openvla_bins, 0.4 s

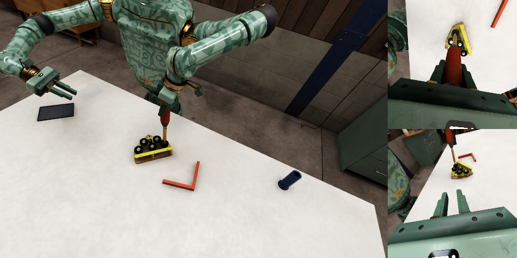R -486 -137 708, 83 46 33, -16 75 -64, 22. L -109 -72 654, -37 55 75, -28 70 -65, 36. Base. Camera 711, 14 -64 -75

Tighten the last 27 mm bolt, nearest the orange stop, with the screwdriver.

128 128 128 128 128 128 50 127 132 133 128 128 128 62 128 128 128
